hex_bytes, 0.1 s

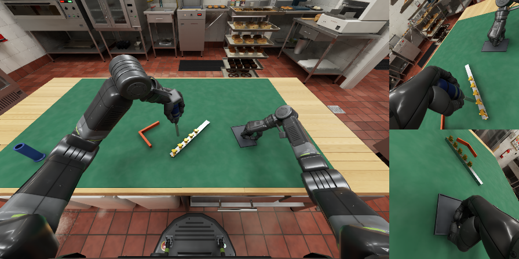R 303 591 433, 1 100 0, -98 1 22, 1, tips 18 35 106, 18 59 107, 7 43 74, -9 40 66, -22 39 60. L -73 337 356, 1 100 1, -50 1 -87, 24, tips 19 -25 124, 24 -65 125, 6 -65 125, -10 -43 56, -22 -42 50. Base. Head 0 46. Camera 590, 0 76 65, 100 0 0

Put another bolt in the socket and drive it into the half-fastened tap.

800800800800800800FFF7FF8257E68017E37E48008008007F38097F2800800800800800800800800800E6A800800800800800800800800800800800800800800800800800800800800
